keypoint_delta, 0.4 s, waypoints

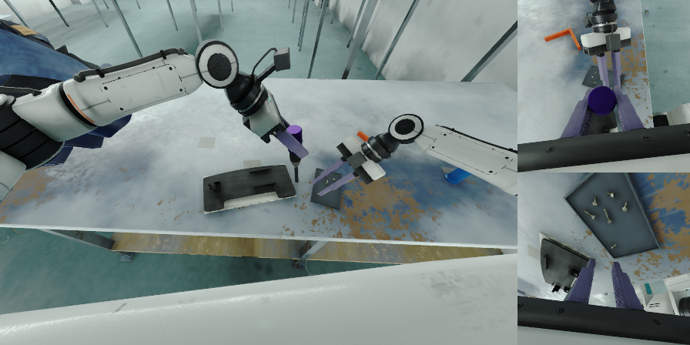R 195 476 289, -59 80 -13, 46 20 -86, 31. L 103 315 310, 66 75 3, 13 -7 -99, 37. Base. Head -6 54. Camera 532, 0 81 59, 100 0 0

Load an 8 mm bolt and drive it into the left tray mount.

R437479446533524525572540547 L494495527442525461487517437 B500500500
